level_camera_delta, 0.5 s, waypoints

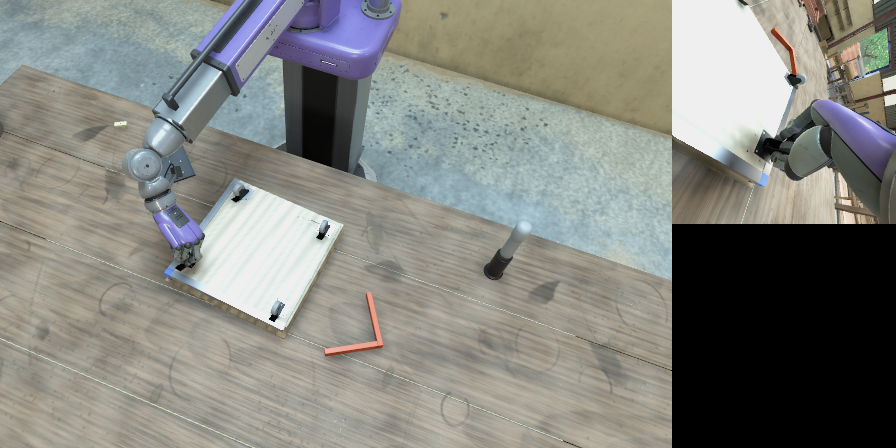R -283 1016 542, -17 94 -29, 86 0 -52, 10, tips 15 34 122, 23 59 122, 7 59 123, -8 29 64, -17 31 56. Base. Camera 1107, 5 85 53, 100 -5 0

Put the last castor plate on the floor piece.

R503502496500499499490t501517493i499491497m499492496r500500499l500500501 B500500500
